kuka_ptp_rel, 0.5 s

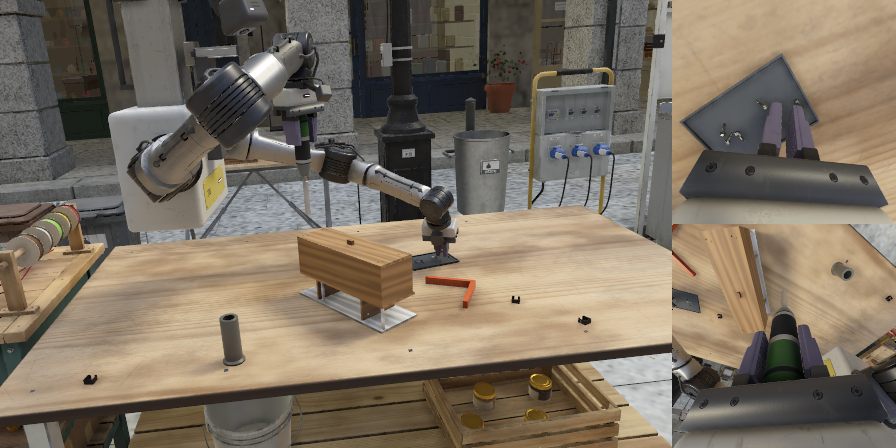R joints 124 51 -87 128 126 -99 125, 333 -193 449, 1 0 -100, -70 -72 -1, 33. L joints 72 14 -91 49 59 -81 109, 688 195 37, 14 35 -93, 92 -38 0, 10. Torso joints 305. Base. Camera 434 -1362 629, -3 95 -30, 100 2 -6

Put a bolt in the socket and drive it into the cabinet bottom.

R: GRIP(0.5)
L: PTP_REL {A1 -1.30, A2 -1.14, A3 0.22, A4 -2.92, A5 -0.47, A6 1.12, A7 0.29}
